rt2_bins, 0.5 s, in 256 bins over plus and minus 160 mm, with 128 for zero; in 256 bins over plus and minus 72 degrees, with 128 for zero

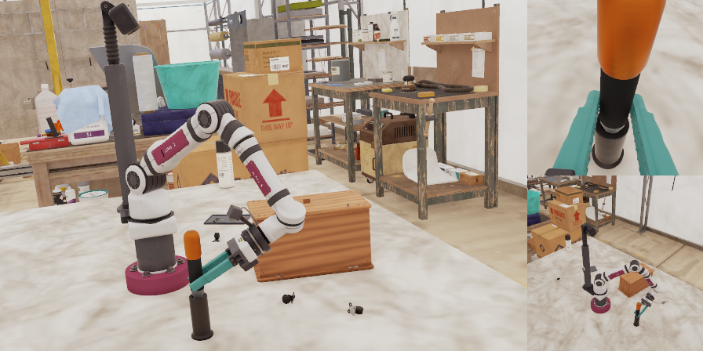R 60 -336 124, -88 5 -47, 6 100 0, 29. Camera -60 -1504 608, 23 95 -22, 96 -25 -8

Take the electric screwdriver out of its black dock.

0 127 129 182 128 128 128 255
